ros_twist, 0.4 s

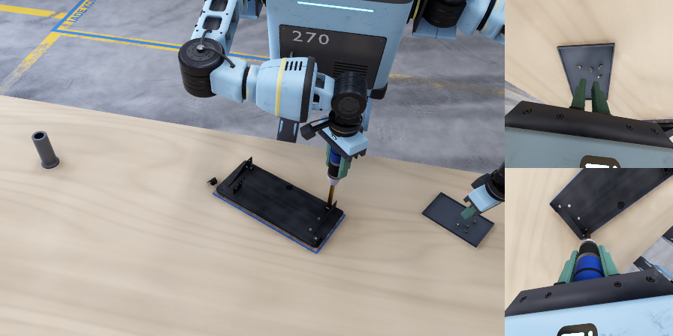R 394 65 162, -1 1 -100, -72 -69 0, 35. L 362 399 49, -19 -17 -97, 67 -74 0, 12. Base. Camera 1185 43 959, -67 -15 -72, -23 97 1

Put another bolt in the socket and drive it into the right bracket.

right_twist: {linear: {x: 0.001, y: -0.001, z: 0.000}, angular: {x: 0.00, y: 0.01, z: 0.70}}
right_gripper: {position: 0.025}
left_twist: {linear: {x: 0.000, y: 0.000, z: 0.000}, angular: {x: 0.00, y: 0.00, z: 0.00}}
left_gripper: {position: 0.012}
cmd_vel: {linear: {x: 0.000, y: 0.000}, angular: {z: 0.000}}
